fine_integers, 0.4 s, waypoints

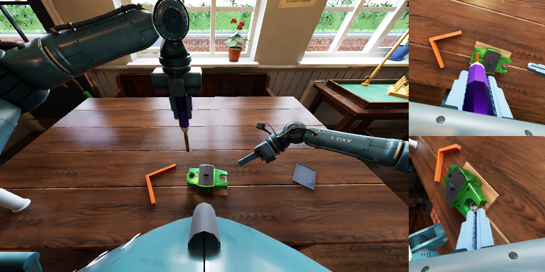R 430 -147 103, -10 75 -65, 68 -43 -60, 3. L 444 61 317, 0 -1 -100, 2 -100 1, 28. Base. Head 0 43. Camera 112 0 541, 73 0 -68, 0 -100 0
43039,-14720,10290,-21185,-8884,-2797,276,44384,6138,31723,31344,311,26,2789,0,0,0,-9,7518

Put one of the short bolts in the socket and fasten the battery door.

43581,-4522,11665,-15433,-12497,-6799,0,44371,6132,31881,31379,349,17,115,4,-10,0,-6,7512
